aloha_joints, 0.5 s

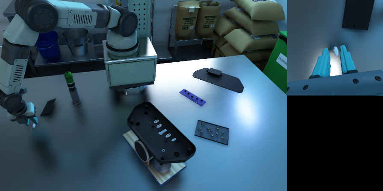R joints 55 64 -6 86 -13 38 -53, 221 -496 794, -26 -2 -96, -10 100 1, 25. Camera 883 -113 1517, -70 16 -69, 20 98 2
[0.956, 1.110, -0.108, 1.506, -0.223, 0.663, -0.920, 0.27]

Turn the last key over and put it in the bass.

[0.690, 1.376, -0.328, 1.137, -0.335, 1.194, -0.722, 0.27]
